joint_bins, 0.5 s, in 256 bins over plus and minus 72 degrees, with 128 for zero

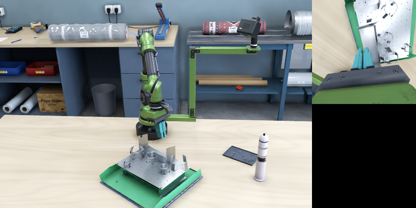R joints -34 -4 -20 127 -10 57 123, 299 90 165, 12 12 -99, 79 -61 2, 6. Camera 1553 246 907, -90 -13 -42, -12 99 -4

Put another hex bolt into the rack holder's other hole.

136 134 126 139 118 123 154 0
